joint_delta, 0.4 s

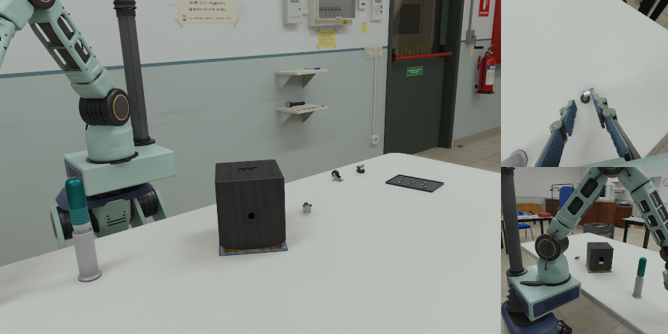R joints 54 30 0 115 39 16 -62, 389 -408 827, 36 -20 -91, -47 -88 0, 37. Torso joints 280. Base. Camera 1262 -368 1216, -79 55 -28, 58 81 -5

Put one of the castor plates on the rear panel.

R504506504499502497497500 B500500500
